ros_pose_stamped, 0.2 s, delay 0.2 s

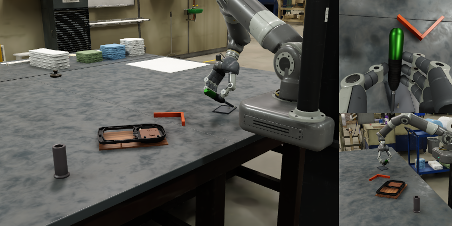R 575 -236 95, -1 54 -84, 100 3 0, 24, tips 0 -26 175, 30 22 178, 0 21 178, -30 21 178. Base. Camera -533 1065 542, 70 -64 -30, -68 -73 -1
pose: {position: {x: 0.5746, y: -0.2363, z: 0.0954}, orientation: {x: -0.670, y: -0.688, z: -0.194, w: 0.200}}
gripper: {position: 0.0240}
thumb: {thumb_x: 0.0000, thumb_y: -0.0259, thumb_z: 0.1754}
index: {index_x: 0.0303, index_y: 0.0216, index_z: 0.1777}
middle: {middle_x: 0.0000, middle_y: 0.0215, middle_z: 0.1779}
ring: {ring_x: -0.0303, ring_y: 0.0213, ring_z: 0.1777}
base: {forward: 0.0000, left: 0.0000, turn_left: 0.000}

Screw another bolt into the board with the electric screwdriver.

pose: {position: {x: 0.5774, y: -0.2397, z: 0.0944}, orientation: {x: -0.673, y: -0.685, z: -0.195, w: 0.199}}
gripper: {position: 0.0093}
thumb: {thumb_x: 0.0000, thumb_y: -0.0037, thumb_z: 0.1672}
index: {index_x: 0.0303, index_y: 0.0094, index_z: 0.1737}
middle: {middle_x: 0.0000, middle_y: 0.0087, middle_z: 0.1732}
ring: {ring_x: -0.0303, ring_y: 0.0094, ring_z: 0.1730}
